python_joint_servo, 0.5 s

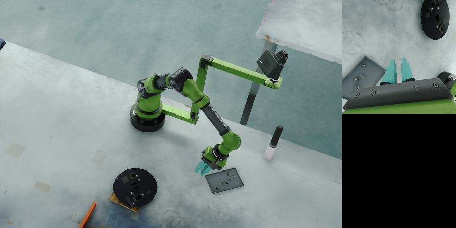R joints -52 37 20 90 -60 91 -131, 239 342 856, 22 -40 -89, 9 -90 43, 16. Camera 1297 494 2383, -64 -19 -75, -37 92 9
arm.servo_j([-0.903, 0.654, 0.350, 1.574, -1.051, 1.596, -2.284])
arm.gripper.move(0.016)

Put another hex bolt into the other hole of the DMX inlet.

arm.servo_j([-0.883, 0.795, 0.551, 1.403, -0.926, 1.435, -2.643])
arm.gripper.move(0.020)
